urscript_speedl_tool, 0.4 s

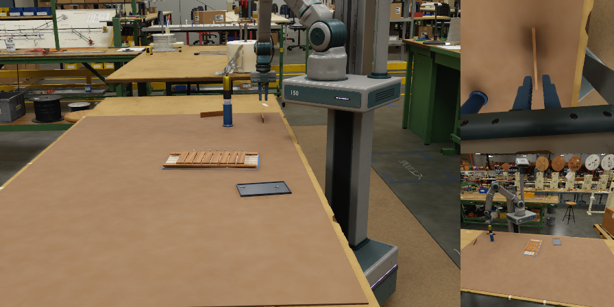R 141 444 2375, 0 100 0, 100 0 5, 15. Base. Camera 547, -1 28 96, 100 2 0

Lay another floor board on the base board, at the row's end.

speedl(in_tool([0.012, -0.006, 0.080, 0.00, -0.01, 0.09]), a=5)
rq_move(220)
set_base([0.000, 0.000, 0.000])
